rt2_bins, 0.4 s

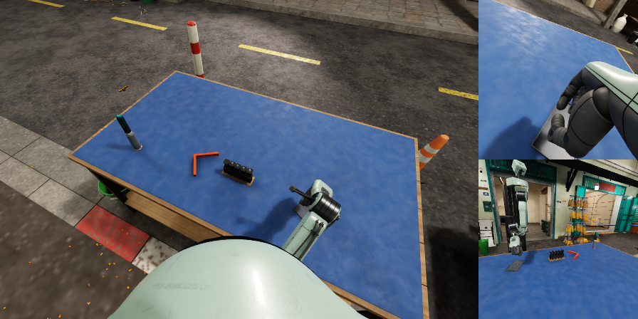R 473 -322 88, 20 16 -97, 67 -74 1, 1, tips 22 42 129, 24 72 130, 8 52 89, -13 49 80. Base. Camera 104 -7 866, 61 -6 -79, -10 -100 0

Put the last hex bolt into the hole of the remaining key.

0 112 106 85 146 112 124 253 128 128 128 128 128 128 128 128 128 128 128 128 128 128 128
